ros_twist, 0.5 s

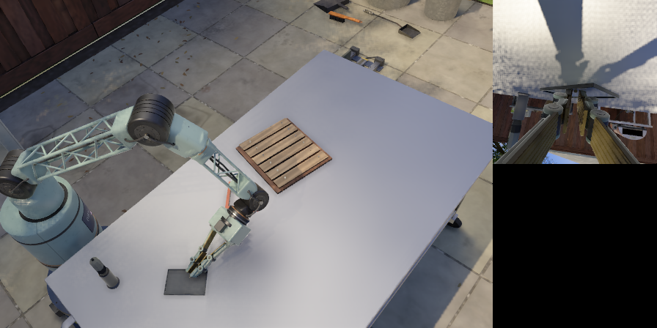R 520 -476 27, -84 -35 -42, 38 -92 0, 12. Base. Camera 623 -1182 1404, 13 61 -78, 94 -33 -10

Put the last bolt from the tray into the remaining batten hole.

twist: {linear: {x: -0.003, y: -0.001, z: -0.002}, angular: {x: 0.00, y: 0.00, z: 0.00}}
gripper: {position: 0.000}
cmd_vel: {linear: {x: 0.000, y: 0.000}, angular: {z: 0.000}}
